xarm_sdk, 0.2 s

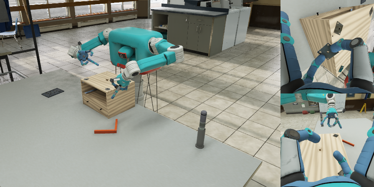R 445 -1 1092, 1 100 -4, 67 -4 -74, 40, tips 0 -26 111, 96 0 108, 0 27 111, -96 0 108. L 480 319 986, 0 -68 -74, 58 -60 55, 19, tips 0 17 111, 86 0 116, 0 -15 111, -86 0 116. Base. Camera 1349 1373 1588, -64 -63 -43, -70 71 0
right.set_servo_cartesian([444.7, -0.8, 1091.6, -93.4, -42.0, 1.9])
right.set_gripper_position(267)
right.move_thumb(0.0, -26.2, 110.7)
right.move_index(95.9, 0.0, 108.4)
right.move_middle(0.0, 26.7, 110.9)
right.move_ring(-96.5, 0.0, 108.3)
left.set_servo_cartesian([479.7, 319.2, 986.1, 143.2, 23.0, 27.4])
left.set_gripper_position(127)
left.move_thumb(0.0, 16.8, 111.2)
left.move_index(86.4, 0.0, 116.3)
left.move_middle(0.0, -15.4, 111.2)
left.move_ring(-86.4, 0.0, 115.9)
base.move(0.0, 0.0, 0.0)

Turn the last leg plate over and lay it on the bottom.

right.set_servo_cartesian([444.5, 5.4, 1093.8, -90.2, -44.7, 0.0])
right.set_gripper_position(265)
right.move_index(96.0, 0.0, 108.3)
right.move_middle(0.0, 27.0, 110.8)
right.move_ring(-96.8, 0.0, 108.3)
left.set_servo_cartesian([473.8, 285.4, 1004.7, 137.7, 26.7, 26.1])
left.set_gripper_position(30)
left.move_thumb(0.0, 14.1, 109.7)
left.move_index(86.9, 0.0, 115.8)
left.move_middle(0.0, -11.4, 108.7)
left.move_ring(-86.1, 0.0, 116.2)
base.move(-0.1, 0.0, 0.0)
